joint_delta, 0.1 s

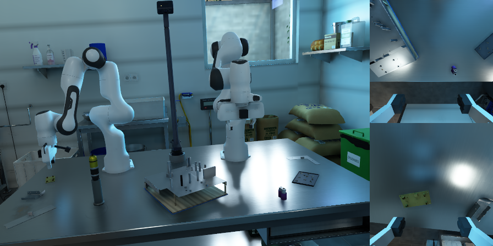R joints -11 -8 -66 165 -20 20 -159, 168 -690 107, 1 1 -100, 98 18 2, 80. L joints 0 -16 12 141 4 55 9, 493 264 302, 0 0 -100, 0 100 0, 80. Camera 1630 -83 572, -98 9 -20, 10 99 -6

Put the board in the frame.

R548537443497570474405500 L500500500500500500500500
